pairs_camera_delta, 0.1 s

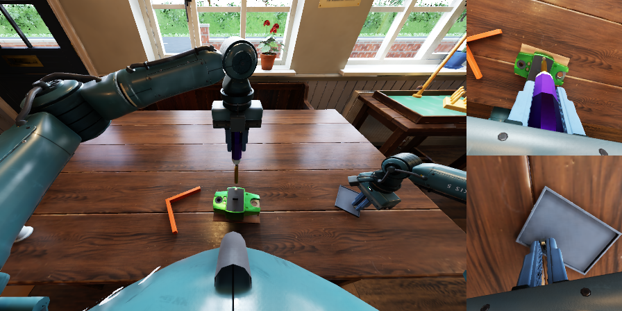R 450 180 560, 0 73 69, -14 -68 72, 8. L 9 -26 428, 1 73 68, 100 -2 1, 28. Base. Head 0 43. Camera 534, 0 -73 -68

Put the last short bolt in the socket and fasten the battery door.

R: position x=-3 y=-2 z=+2 grip=-3 | L: position x=+0 y=-1 z=-1 rotation rx=+0.0 ry=-0.1 rz=+0.0 grip=-27 | base forward=+0 left=+0 turn_left=+0.0
